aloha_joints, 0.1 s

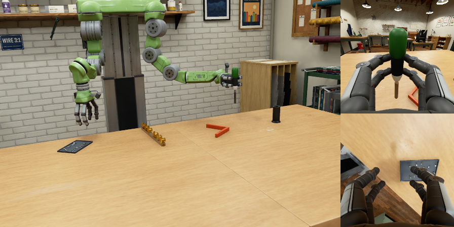R joints 17 -17 81 38 50 -132 72, 476 -307 875, -4 4 -100, 77 -64 -6, 69, tips 19 -47 149, 18 38 150, -18 38 150, -18 -38 150. L joints 50 -13 49 56 110 -72 21, 581 453 1001, 98 -20 1, -20 -98 0, 22, tips 19 19 145, 18 -19 145, -18 -19 145, -18 19 145. Torso joints 719. Base. Camera 1921 -415 1242, -91 34 -25, 36 93 -5
[0.875, -0.233, 0.862, 0.972, 1.915, -1.261, 0.374, 0.18, 0.019, 0.019, 0.145, 0.018, -0.019, 0.145, -0.018, -0.019, 0.145, -0.018, 0.019, 0.145, 0.290, -0.300, 1.409, 0.663, 0.876, -2.307, 1.256, 0.55, 0.019, -0.047, 0.149, 0.018, 0.038, 0.150, -0.018, 0.038, 0.150, -0.018, -0.038, 0.150, 0.719, 0.000, 0.000, 0.000]

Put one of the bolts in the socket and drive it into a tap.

[0.820, -0.289, 0.881, 1.017, 1.921, -1.290, 0.394, 0.06, 0.019, -0.011, 0.128, 0.019, 0.025, 0.116, -0.017, 0.025, 0.116, -0.017, -0.025, 0.118, 0.384, -0.229, 1.334, 0.673, 0.826, -2.265, 1.111, 0.32, 0.019, -0.028, 0.144, 0.018, 0.020, 0.143, -0.018, 0.020, 0.143, -0.018, -0.020, 0.143, 0.719, 0.000, 0.000, 0.000]
